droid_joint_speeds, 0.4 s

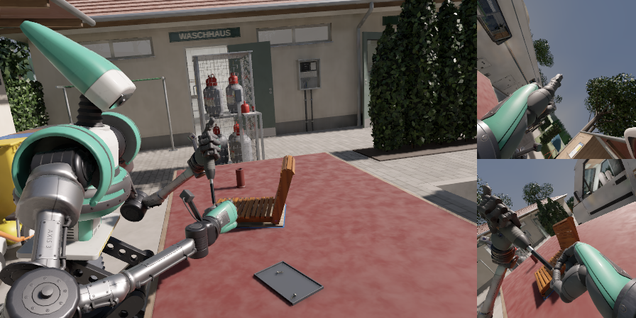R joints 13 62 -33 129 139 -17 -17, 386 -27 133, -20 95 -22, 95 25 19, 0, tips 18 41 106, 19 53 108, 7 45 62, -10 43 56, -22 42 51. L joints 10 20 -15 132 125 -39 15, 355 1 341, -43 -79 43, -90 31 -32, 0, tips 65 -96 79, 21 -40 74, 5 -41 76, -11 -35 72, -28 -43 75. Torso joints 181. Base. Camera 361 -936 481, 11 97 -22, 99 -14 -9

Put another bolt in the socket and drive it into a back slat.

[0.23, 0.19, -0.27, 0.10, -0.04, 0.25, 0.34, 1.00, 0.000, 0.000, 0.000, 0.000, 0.000, 0.000, 0.000, 0.000, 0.000, 0.000, 0.000, 0.000, 0.000, 0.000, 0.000, 0.00, 0.00, 0.00, 0.00, 0.00, 0.00, 0.00, 1.00, 0.000, 0.000, 0.000, 0.000, 0.000, 0.000, 0.000, 0.000, 0.000, 0.000, 0.000, 0.000, 0.000, 0.000, 0.000, 0.000, 0.000, 0.000, 0.000]
